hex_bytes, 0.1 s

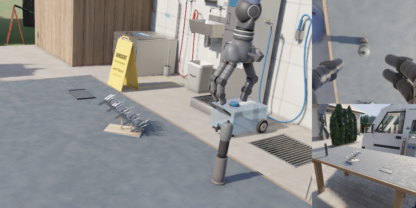R 269 356 1180, -3 100 -2, -86 -4 -50, 75, tips 0 -50 177, 15 48 178, -15 48 178. Base. Camera 657, 3 32 95, 100 -8 0

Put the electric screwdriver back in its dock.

done
